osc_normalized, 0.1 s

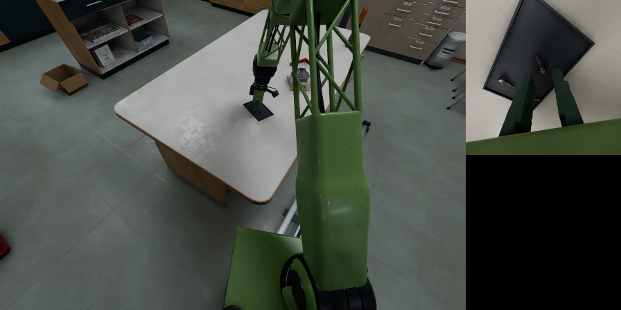R 815 225 19, 1 6 -100, -100 2 0, 27. Base. Head 10 55. Camera 11 207 724, 57 10 -82, 17 -98 0

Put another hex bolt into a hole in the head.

[-0.006, -0.001, -0.006, 0.000, 0.000, 0.028, 0.68, 0.000, 0.000, 0.000, 0.000, 0.000]
